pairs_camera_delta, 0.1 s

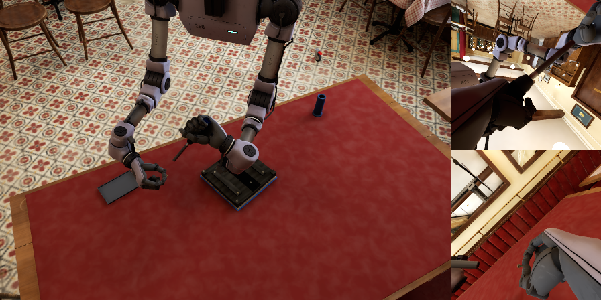R -205 104 1244, 97 19 13, -8 81 -58, 0, tips 16 40 108, 21 50 109, 5 44 70, -11 41 62, -27 39 56. L -133 -70 1096, -75 -18 -64, 42 62 -66, 0, tips 34 -64 103, 21 -39 66, 5 -38 66, -11 -33 62, -26 -31 59. Base. Camera 1205, 0 -64 -77

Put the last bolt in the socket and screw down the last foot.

R: position x=+2 y=+1 z=+0 rotation rx=+0.0 ry=-2.4 rz=-0.6 thumb thumb_x=+1 thumb_y=+3 thumb_z=-1 index index_x=+0 index_y=-3 index_z=-2 middle middle_x=+0 middle_y=+0 middle_z=+0 ring ring_x=+0 ring_y=+0 ring_z=-1 little little_x=+0 little_y=+0 little_z=+0 | L: position x=-4 y=+0 z=+4 rotation rx=-1.0 ry=+1.2 rz=-1.0 thumb thumb_x=+0 thumb_y=-1 thumb_z=-1 index index_x=-2 index_y=-7 index_z=-7 middle middle_x=+3 middle_y=-8 middle_z=-11 ring ring_x=+2 ring_y=-8 ring_z=-7 little little_x=+1 little_y=-10 little_z=-12
